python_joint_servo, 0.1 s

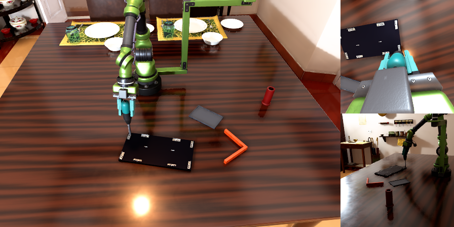R joints 4 2 -9 125 -9 38 -10, 370 -81 156, 34 -8 -94, -21 -98 0, 40. Camera 1111 41 865, -71 6 -70, 9 100 0
arm.servo_j([0.064, 0.036, -0.155, 2.181, -0.157, 0.662, -0.178])
arm.gripper.move(0.040)

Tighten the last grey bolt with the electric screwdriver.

arm.servo_j([0.064, 0.044, -0.155, 2.192, -0.151, 0.639, -0.171])
arm.gripper.move(0.030)
